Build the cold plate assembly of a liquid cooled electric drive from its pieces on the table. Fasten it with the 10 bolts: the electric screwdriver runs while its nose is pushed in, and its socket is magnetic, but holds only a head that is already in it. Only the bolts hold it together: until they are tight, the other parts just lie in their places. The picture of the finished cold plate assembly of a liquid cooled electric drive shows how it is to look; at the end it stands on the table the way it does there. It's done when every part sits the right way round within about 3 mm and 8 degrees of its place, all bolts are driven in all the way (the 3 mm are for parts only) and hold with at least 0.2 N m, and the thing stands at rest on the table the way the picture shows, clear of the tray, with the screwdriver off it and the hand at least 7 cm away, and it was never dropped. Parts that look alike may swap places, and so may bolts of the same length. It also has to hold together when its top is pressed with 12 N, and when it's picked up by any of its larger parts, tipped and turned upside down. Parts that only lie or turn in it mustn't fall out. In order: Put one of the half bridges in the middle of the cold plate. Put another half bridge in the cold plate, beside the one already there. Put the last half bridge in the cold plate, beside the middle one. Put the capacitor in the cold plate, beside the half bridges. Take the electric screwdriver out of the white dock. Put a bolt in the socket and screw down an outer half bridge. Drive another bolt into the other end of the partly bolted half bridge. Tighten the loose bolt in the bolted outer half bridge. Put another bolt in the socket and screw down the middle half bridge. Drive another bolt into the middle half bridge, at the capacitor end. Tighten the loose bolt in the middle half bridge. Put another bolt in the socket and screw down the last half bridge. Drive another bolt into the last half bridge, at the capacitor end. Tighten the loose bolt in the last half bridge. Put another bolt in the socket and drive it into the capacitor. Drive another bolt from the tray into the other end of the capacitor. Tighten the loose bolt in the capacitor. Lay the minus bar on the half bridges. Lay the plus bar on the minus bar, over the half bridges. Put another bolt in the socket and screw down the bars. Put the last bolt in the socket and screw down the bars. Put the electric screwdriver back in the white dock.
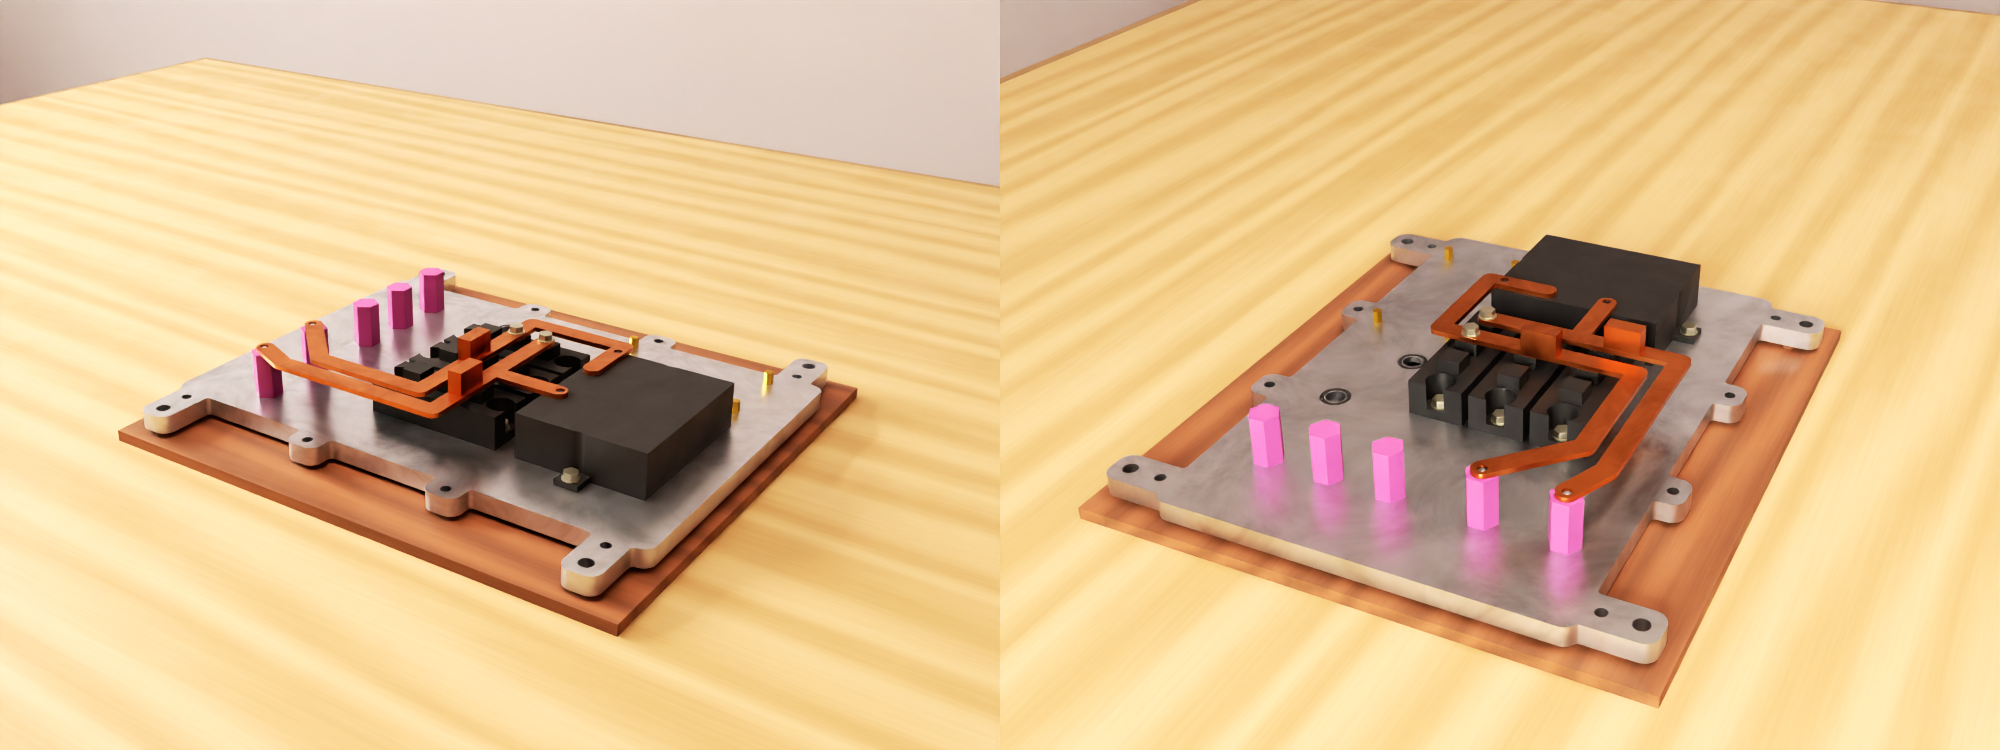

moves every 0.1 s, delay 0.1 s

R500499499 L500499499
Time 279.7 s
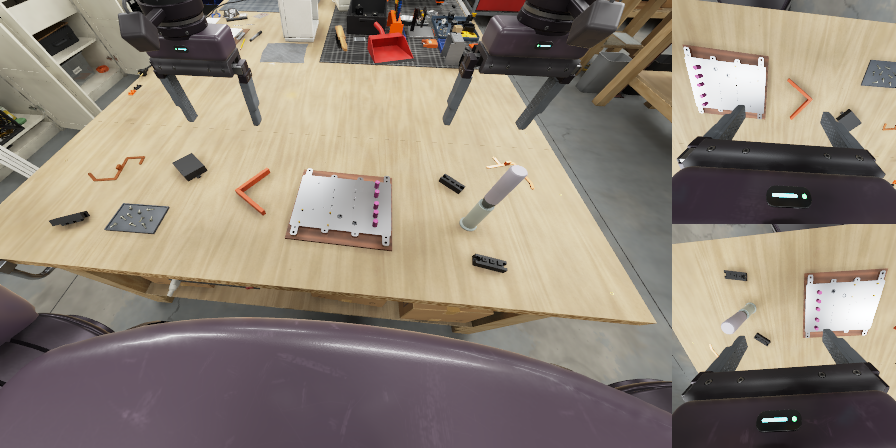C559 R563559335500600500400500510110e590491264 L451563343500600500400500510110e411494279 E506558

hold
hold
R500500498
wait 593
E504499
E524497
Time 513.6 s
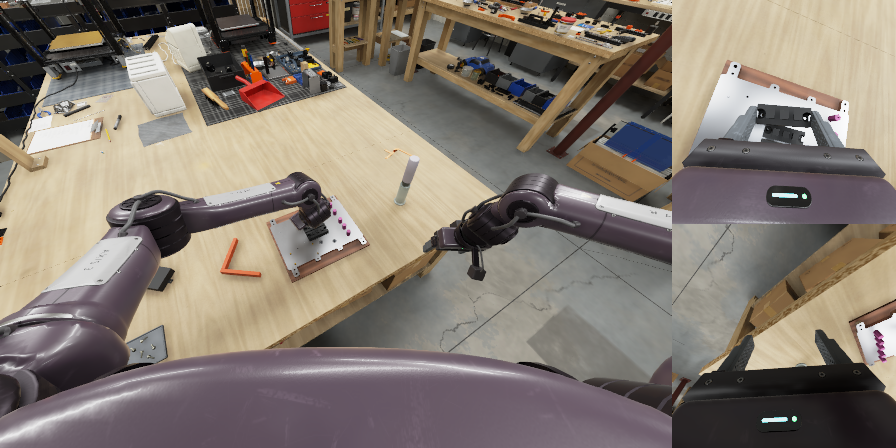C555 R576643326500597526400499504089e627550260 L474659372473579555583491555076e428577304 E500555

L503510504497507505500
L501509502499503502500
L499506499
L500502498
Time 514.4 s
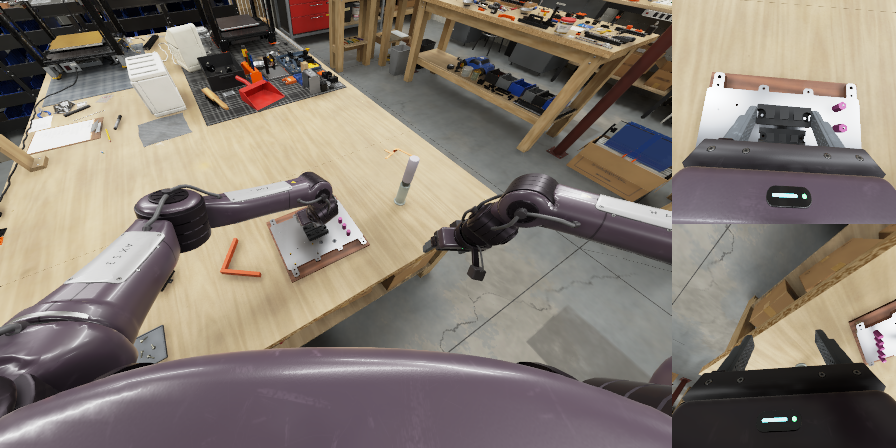C555 R576643326500597526400499504089e627550260 L476664374472580553589500546076e432578305 E500555

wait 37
L500501499
L500504498
L500508498500500499500
L500511499
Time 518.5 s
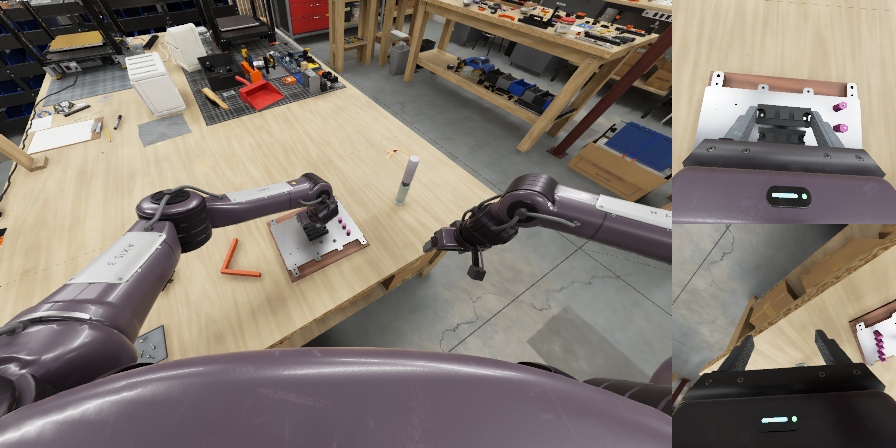C555 R576643326500597526400499504089e627550260 L476665374472580553589500547076e433579305 E500555

L500511499
L499508499
L499505499
L499503499
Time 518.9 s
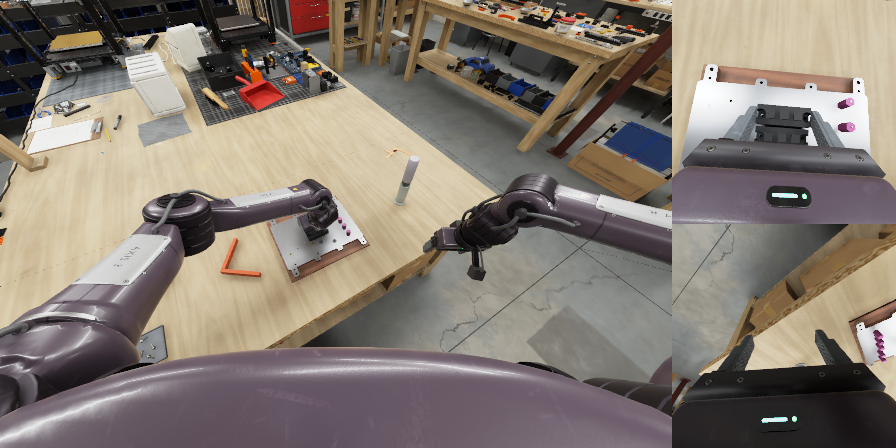C555 R576643326500597526400499504089e627550260 L476670374472580553588500547076e434580304 E500555

L499501499
L499501498
L499501498
L499500499
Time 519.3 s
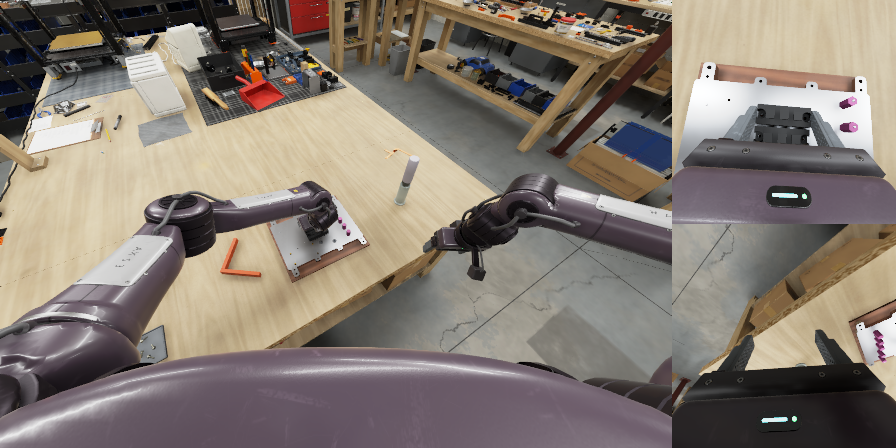C555 R576643326500597526400499504089e627550260 L476671373472580553589500547076e434581304 E500555

L499500499
L499500498
L500500498
hold
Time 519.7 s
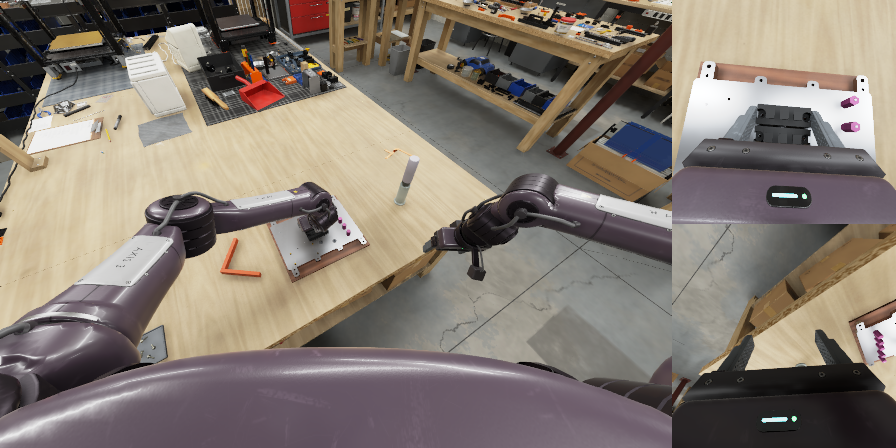C555 R576643326500597526400499504089e627550260 L476671373472580553588500547076e434581304 E500555

L501500499
L501500500
L500500500
hold
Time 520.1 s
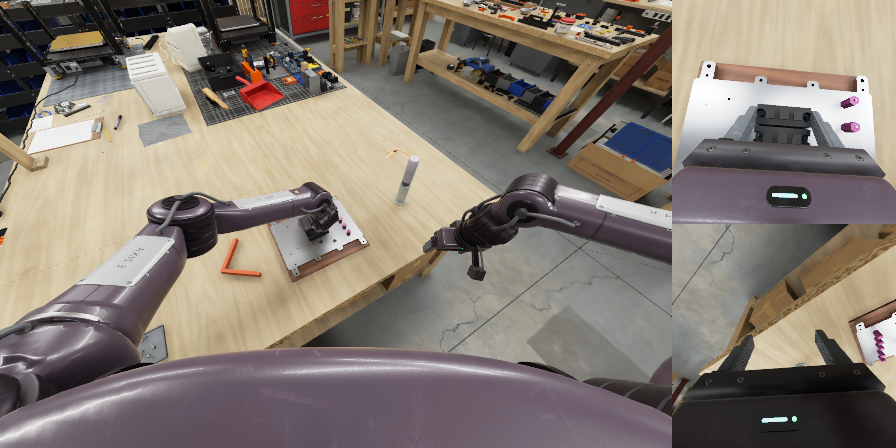C555 R577643326500597526400499504089e627550260 L477671374472580553588500547076e435581304 E500555

hold
L499501499
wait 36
L500501499500500499514
L500501499500500499512
hold
hold
hold
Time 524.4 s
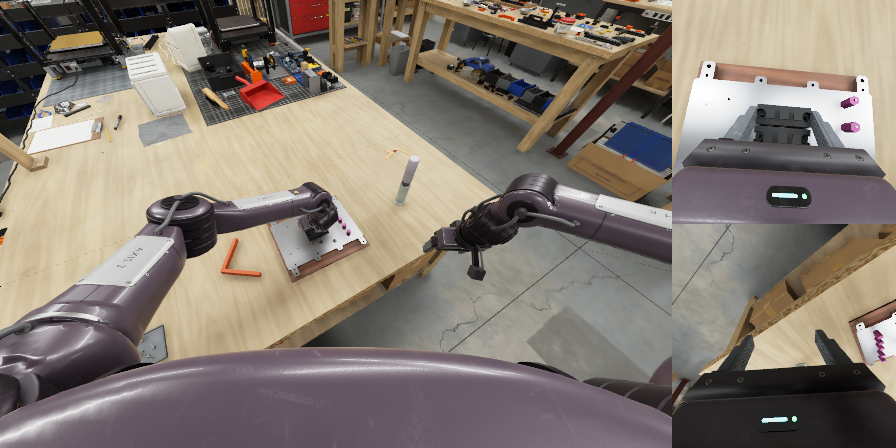C555 R576643326500597526400499504089e627550260 L477672374472580553588500547088e435581304 E500555

hold
hold
hold
hold
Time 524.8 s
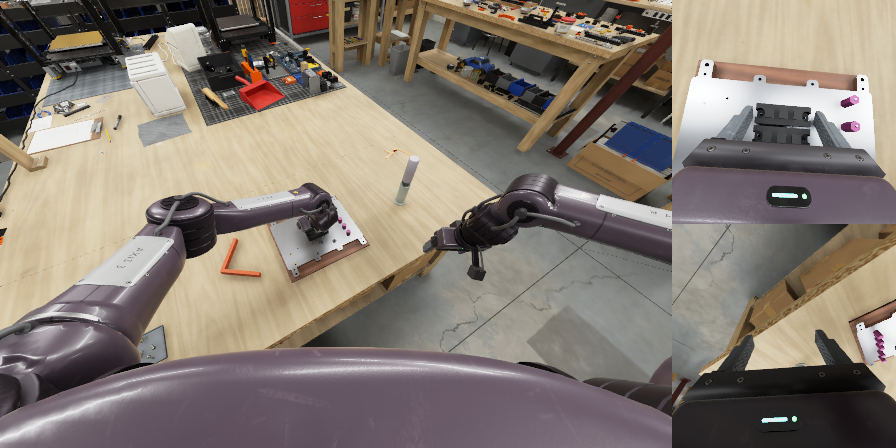C555 R576643326500597526400499504089e627550260 L477672374473580553588499547088e434581304 E500555

hold
hold
hold
hold
hold
hold
hold
hold
hold
L499499499
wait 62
L500497498
L501493495500500500518
L503488492
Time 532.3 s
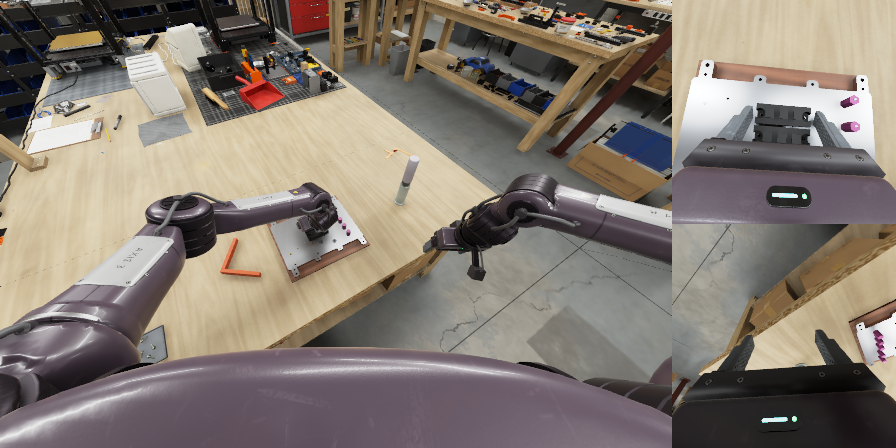C555 R576643326500597526400499504089e627550260 L477671373473580553588499547088e434581304 E500555

L500485486500497499500
L493482481501494496500
L481484479501490492500e473498495
L468490480501484488500
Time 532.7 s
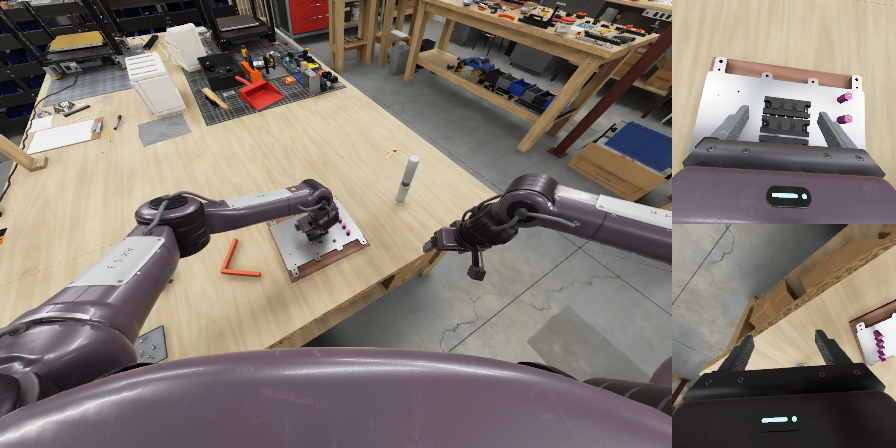C555 R576643326500597526400499504089e627550260 L475664367473581552585495552106e425580303 E500555

L458496481500480486500
L452499481500478485500
L451499482500478485500
L452499483500477485500
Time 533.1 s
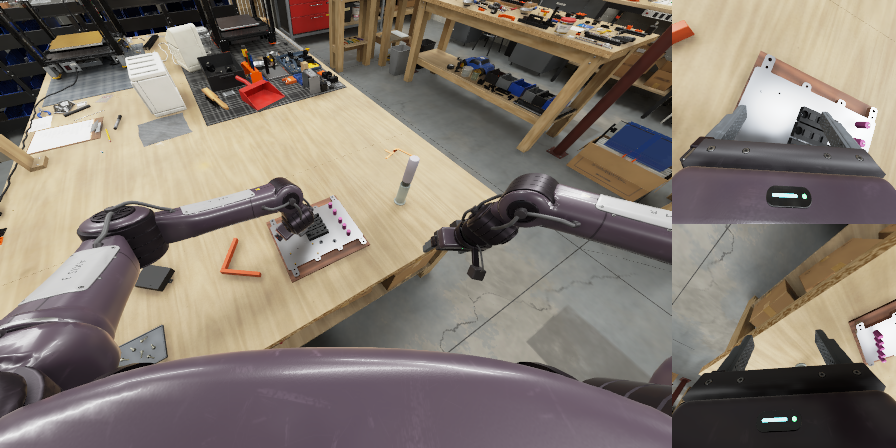C555 R577643326500597526400499504089e627550260 L457662359476586545562478575106e406580293 E500555

L451499482500476485500
L449499480499475486500
L448499480499475486500e467489470
L451500481499475487500
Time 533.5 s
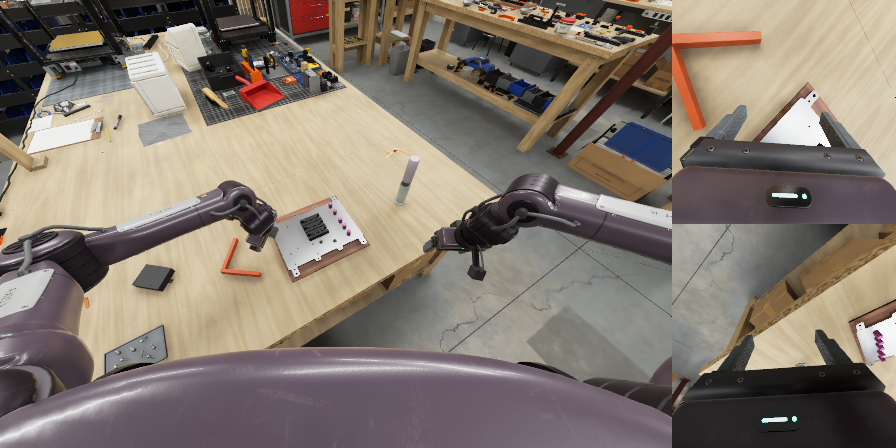C555 R577643326500597526400499504089e627550260 L435662351481591536524468592106e388577279 E500555

L452501481498476488500
L454501482498476489500
L454500482498475490500
L453498482497475490500
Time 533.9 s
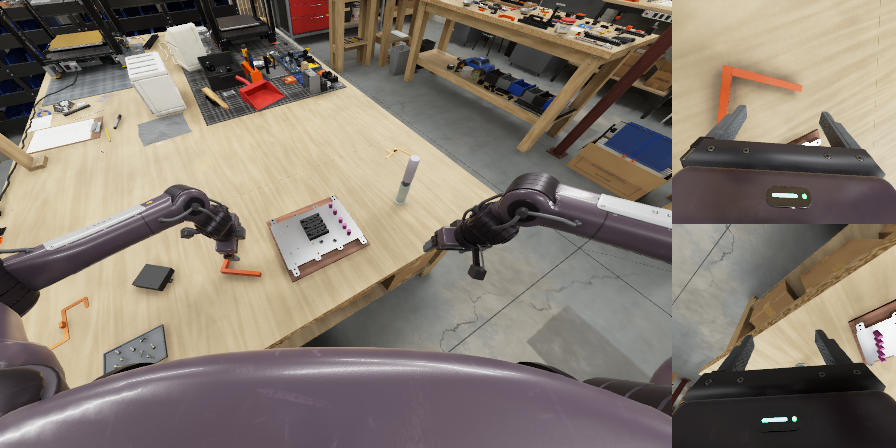C555 R577642326500597526400499504089e627550260 L414662343486595528482470594106e379572266 E500555

L452498481497474490500
L450499479497473491500
L450498479496473492500
L452497480496473492500
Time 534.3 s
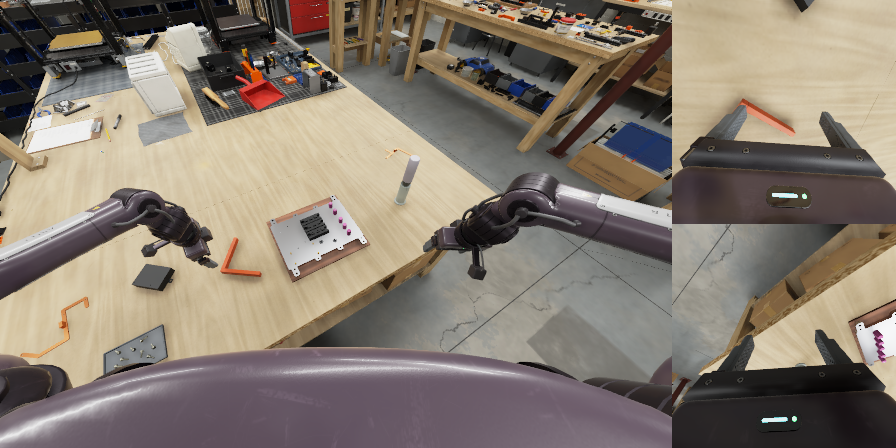C555 R577642326500597526400499504089e628550260 L392662334491598518441480579106e373566256 E500555

L454497482496474493500
L454498482495475494500
L455500481495475495500
L456501480495474496500e500497501
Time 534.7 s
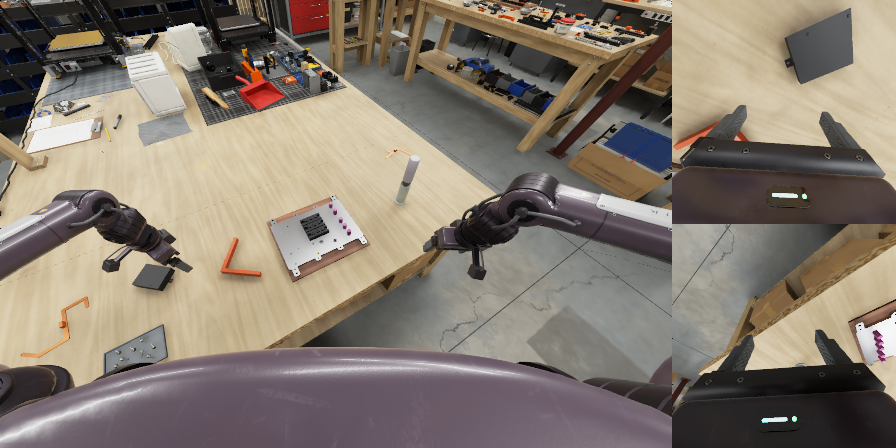C555 R577642326500597526400499504089e628550260 L371661327496600508413492549106e372563253 E500555

L461502482496477496500
L467504486496482497500
L478508489497487499500
L490509495499494500500
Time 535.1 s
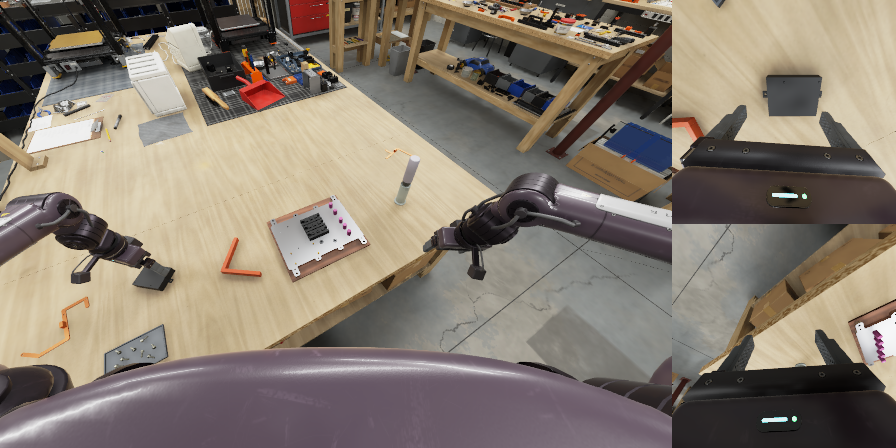C555 R577642326500597526400499504089e628550261 L355663320500600501402500519106e373564255 E500555

L497508498
L500504499500500500500
L500501499
hold
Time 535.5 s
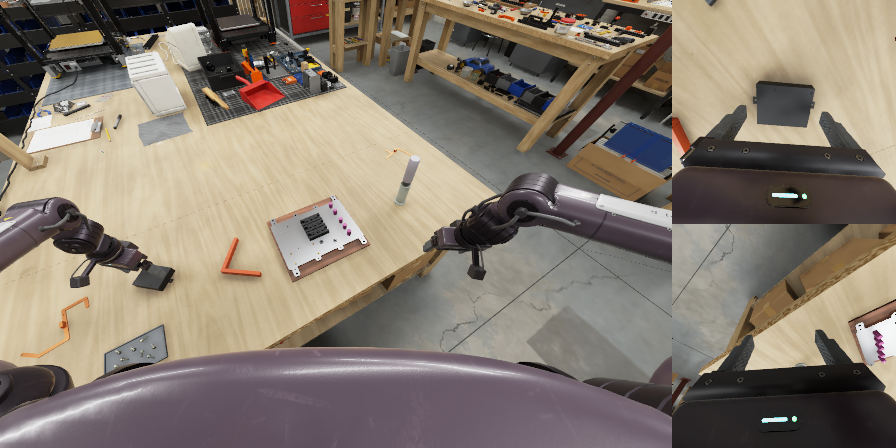C555 R577642326500597526400499504089e628550260 L353667319500600500401500516106e373565256 E500555

hold
hold
hold
hold
hold
hold
L501499499
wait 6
L501500499
L501502499
L501507500
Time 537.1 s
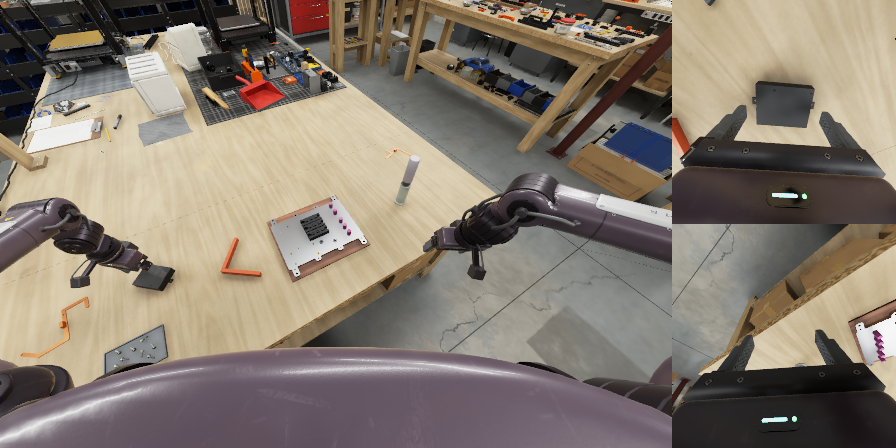C555 R577642326500597526400499504089e628550261 L353667319500600500401500516106e373566256 E500555

L501514500
L502517500
L501516499
L501512499
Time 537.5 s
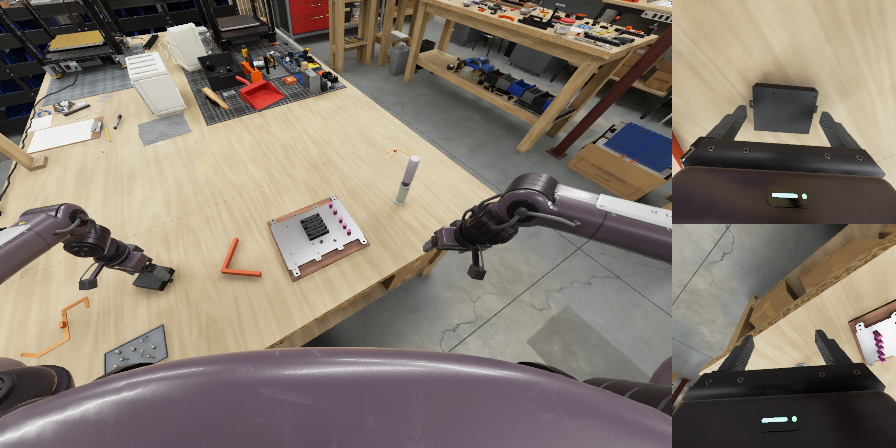C555 R577642326500597526400499504089e628550260 L353674320500600500401500516106e375569258 E500555

L500507499
L501504498
L501502498
hold
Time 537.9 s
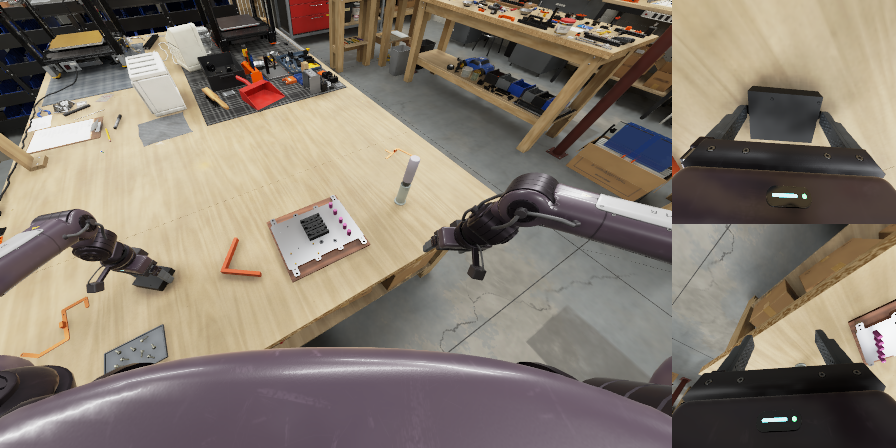C555 R577642326500597526400499504089e628550260 L353677319500600500401500516106e376571259 E500555

hold
L501499499500500500460
L501499499500500500460
L501499499500500500460
hold
L501499499501500501460
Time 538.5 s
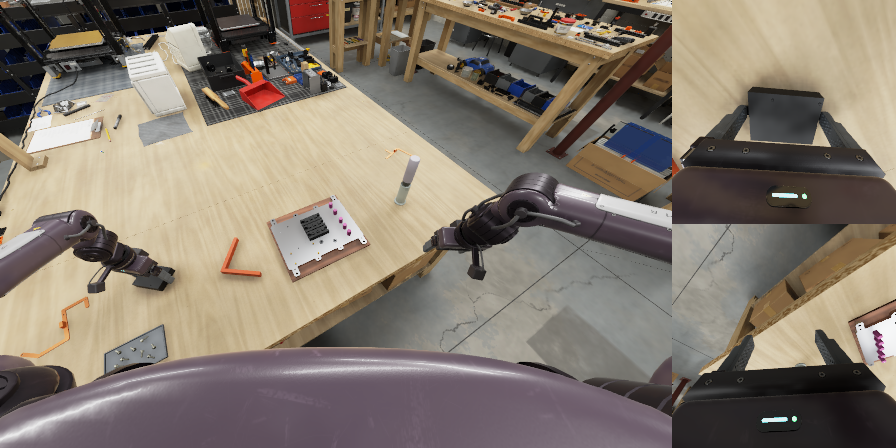C555 R577642326500597526400499504089e628550260 L353677319500600500401500516094e376571259 E500555

L500499499501500501460
L500499499500500500490
L500499499500500500490
L501499499500500500490
